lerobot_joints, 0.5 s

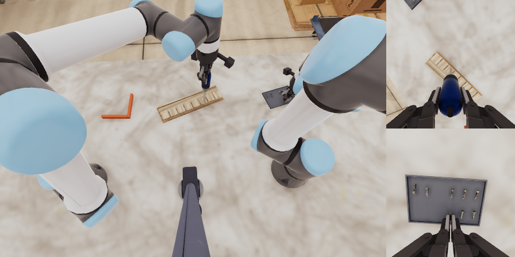R joints -34 -3 146 143 90 127, 398 -485 38, 0 0 -100, 32 -95 0, 2. L joints 42 15 91 108 89 -72, 404 -83 220, -1 -3 -100, -91 41 -1, 36. Camera -100 -3 841, 41 -2 -91, -6 -100 0
{"right_j1.pos": -33.9, "right_j2.pos": -3.3, "right_j3.pos": 145.6, "right_j4.pos": 142.5, "right_j5.pos": 89.9, "right_j6.pos": 127.4, "right_grip.pos": 2, "left_j1.pos": 42.3, "left_j2.pos": 15.5, "left_j3.pos": 91.5, "left_j4.pos": 108.0, "left_j5.pos": 88.5, "left_j6.pos": -71.9, "left_grip.pos": 42}

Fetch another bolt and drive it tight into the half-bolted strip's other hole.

{"right_j1.pos": -34.5, "right_j2.pos": -14.4, "right_j3.pos": 146.5, "right_j4.pos": 132.3, "right_j5.pos": 80.1, "right_j6.pos": 117.1, "right_grip.pos": 0, "left_j1.pos": 42.4, "left_j2.pos": 15.7, "left_j3.pos": 92.0, "left_j4.pos": 108.8, "left_j5.pos": 88.6, "left_j6.pos": -71.8, "left_grip.pos": 31}
